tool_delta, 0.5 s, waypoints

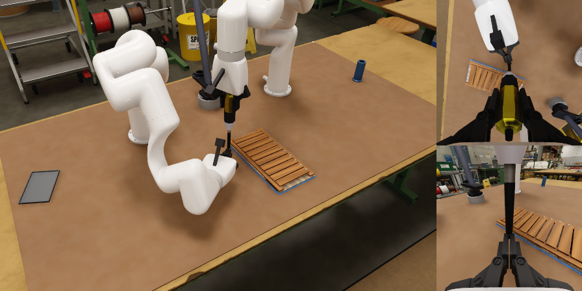R 22 804 923, 33 19 93, 94 1 -33, 2. L 31 605 942, -1 100 1, -81 -1 59, 33. Camera 900, 0 64 77, 100 1 0

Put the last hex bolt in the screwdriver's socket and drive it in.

R501501499500500500498 L500502501501500562467
